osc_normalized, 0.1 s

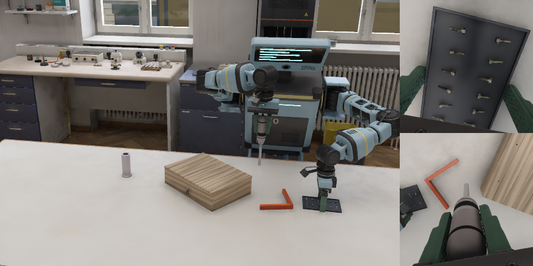R 556 -79 1078, 0 0 -100, -9 -100 0, 33. L 524 176 773, -1 0 -100, -100 3 1, 96. Base. Camera 2054 -68 1643, -92 -15 -37, -17 99 1

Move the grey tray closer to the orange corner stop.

[0.000, 0.000, 0.000, 0.000, 0.000, 0.000, 1.00, 0.000, 0.000, 0.000, 0.000, 0.000, 0.000, -0.60, 0.000, 0.000, 0.000]
